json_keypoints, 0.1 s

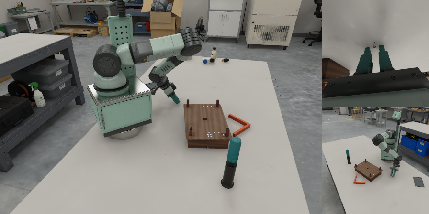R -91 380 20, 18 52 -83, -95 32 0, 21. Camera 920 -245 697, -76 39 -52, 46 89 -2
{"arm": {"points": [-112.8, 317.8, 120.0, -72.1, 373.7, 19.9, -110.4, 386.9, 19.8]}}

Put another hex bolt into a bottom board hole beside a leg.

{"arm": {"points": [-109.1, 332.5, 133.6, -72.4, 373.0, 24.8, -110.6, 386.8, 24.7]}}
